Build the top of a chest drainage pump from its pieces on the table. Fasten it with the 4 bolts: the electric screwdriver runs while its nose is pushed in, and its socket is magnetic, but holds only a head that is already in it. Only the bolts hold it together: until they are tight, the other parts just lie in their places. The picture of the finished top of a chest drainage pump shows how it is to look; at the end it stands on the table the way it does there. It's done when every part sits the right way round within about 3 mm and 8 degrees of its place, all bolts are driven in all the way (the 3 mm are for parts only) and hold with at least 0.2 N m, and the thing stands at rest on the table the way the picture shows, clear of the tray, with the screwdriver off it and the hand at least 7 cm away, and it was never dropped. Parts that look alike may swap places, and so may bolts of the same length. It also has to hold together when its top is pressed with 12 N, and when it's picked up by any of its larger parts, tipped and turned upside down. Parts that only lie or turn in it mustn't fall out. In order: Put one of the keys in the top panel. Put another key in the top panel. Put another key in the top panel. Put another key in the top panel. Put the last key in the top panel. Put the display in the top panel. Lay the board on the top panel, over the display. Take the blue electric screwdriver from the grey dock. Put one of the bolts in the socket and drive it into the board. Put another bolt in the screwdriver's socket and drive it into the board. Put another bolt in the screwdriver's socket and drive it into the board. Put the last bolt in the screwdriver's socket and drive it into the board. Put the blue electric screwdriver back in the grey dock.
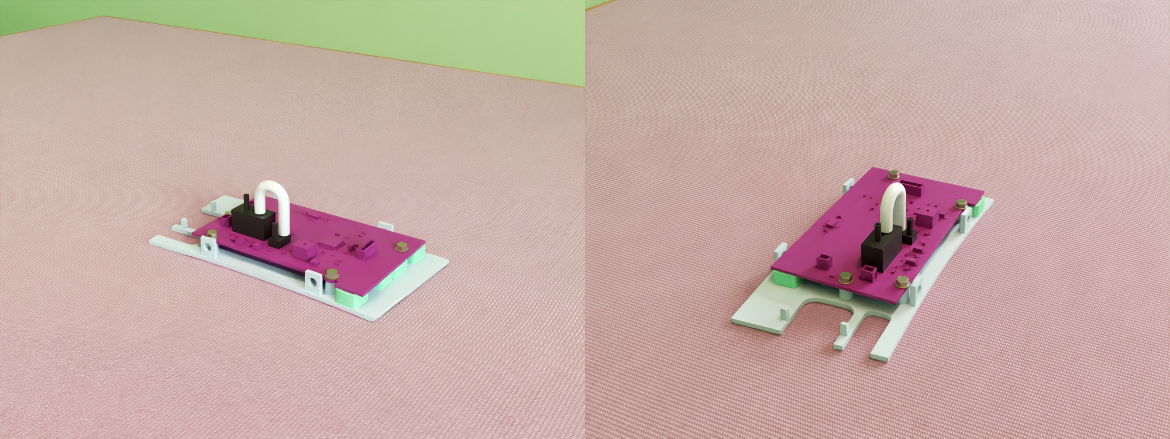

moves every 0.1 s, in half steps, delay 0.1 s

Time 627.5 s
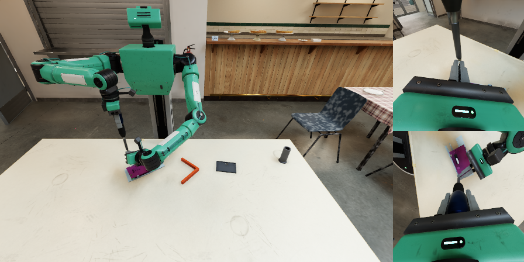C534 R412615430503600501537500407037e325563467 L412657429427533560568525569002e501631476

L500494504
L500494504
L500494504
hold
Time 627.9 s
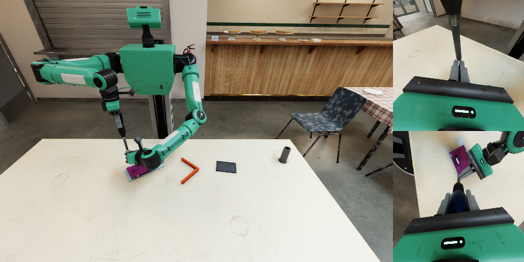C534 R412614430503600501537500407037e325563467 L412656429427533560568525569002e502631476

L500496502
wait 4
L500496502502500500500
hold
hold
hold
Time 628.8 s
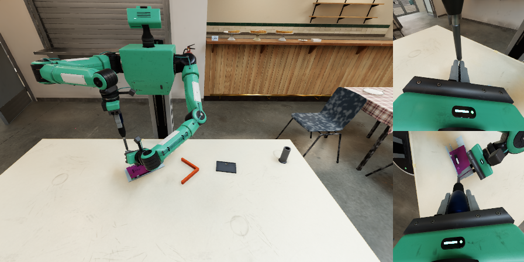C534 R412614430503600501537500407037e325563467 L412656429427533560568525569002e501631476

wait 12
L500496502
L498496502
L496494500
R500498504 L498494500504500498500
L500494502509500493500
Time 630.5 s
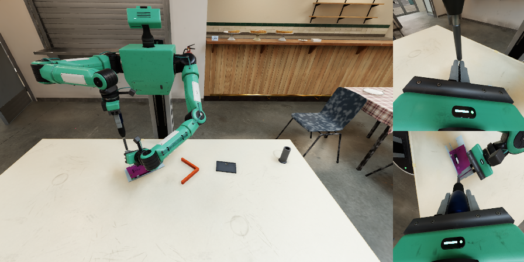C534 R412614429503600501536500407037e325563467 L412656429427533560568524569002e501630475

L502496504517500486500
R500498504502502500500 L503496506518500482500
R500500504502516500500 L505496506518500482500
R500500504502536500500 L505496506518500484500
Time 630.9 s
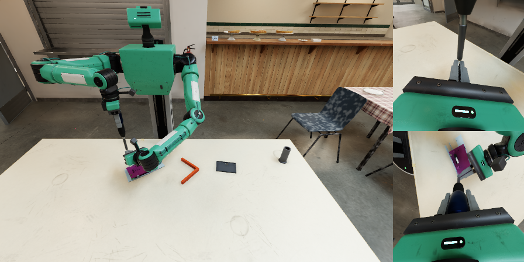C534 R412614430503600501535500406037e325563467 L412656429431534564570509571002e499629474

R500500504500560500500e502492500 L504496504513500488500
R500498504500576502500 L502496504506500495500
R503496506500584500500
R503496506500588500500
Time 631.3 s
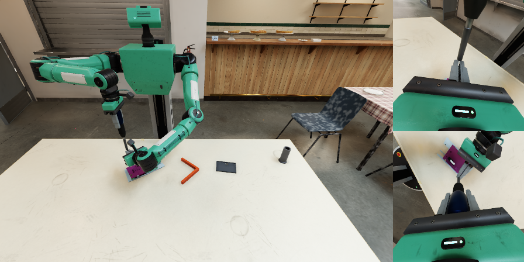C534 R412615430503600500491500400037e325561467 L413656430433533567570499571002e497627473

R503496506500588500500
R502496504500584500500
R500496504500570500500e506488499
R500496504500550500500
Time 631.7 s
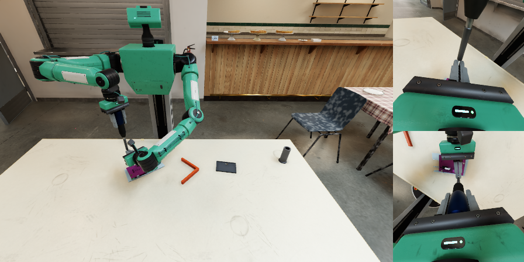C534 R412615430503600498440500420037e325560468 L413656430433533567570500571002e497627473

R498496504500528500500
hold
hold
hold
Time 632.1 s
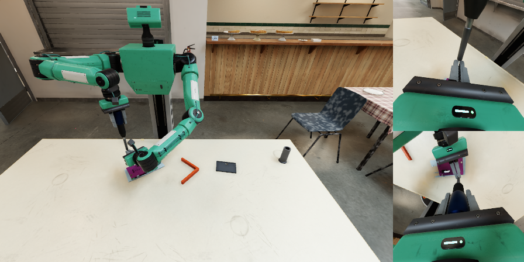C534 R412615430503600497423500436037e325558468 L413656430433533566570499571002e497627473

R500494504500500502500 L502498502
hold
hold
R500496502
hold
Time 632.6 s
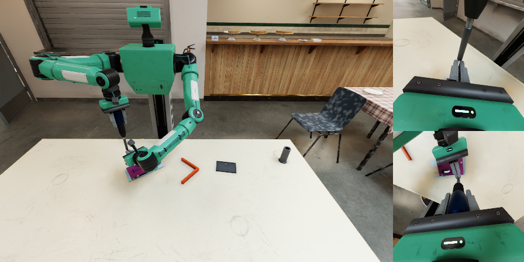C534 R412615430503600497423500436037e325558468 L413656429433533567570500571002e497627473

hold
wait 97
L502496502
L500498502500500498514
L500498502500500498507
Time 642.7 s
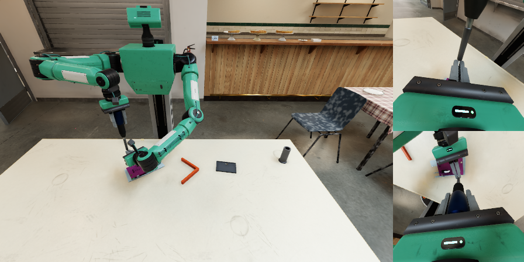C534 R412615430502600497423500436037e325558468 L413656429433533567570499571002e497627473

L500498504500500500500
hold
hold
L500496502
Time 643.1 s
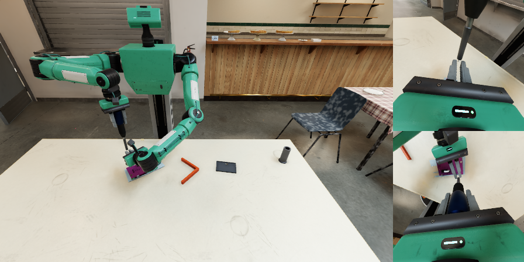C534 R412615430502600497423500436037e325558468 L413656429433533566570499571009e497627473

L504496500
L509492493
L517492486
L524498477498498498500
L525516475493498495500
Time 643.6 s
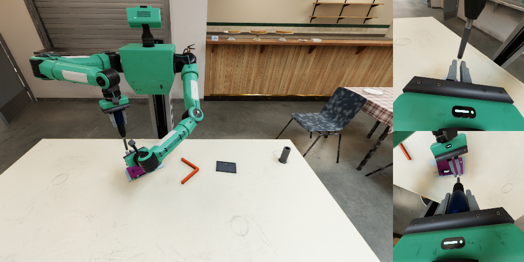C534 R412615430502600497423500436037e325558468 L414655427433533566570499571009e497625472

L519544476488494487500
L509570477484492484491
L504586479484492482500e477498495
L500582486484494484500
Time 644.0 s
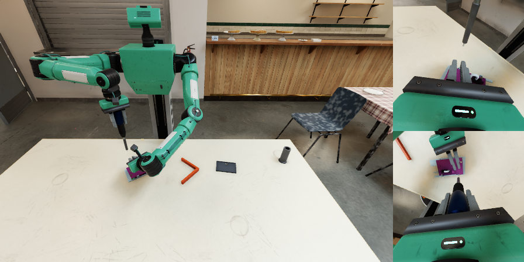C534 R412615430502600497423500436037e325558468 L418664422433543561567499574003e496624471

L503566494489494489500
R502500502 L504548500493496495500
R502512502 L504532504
R500526502 L500518504
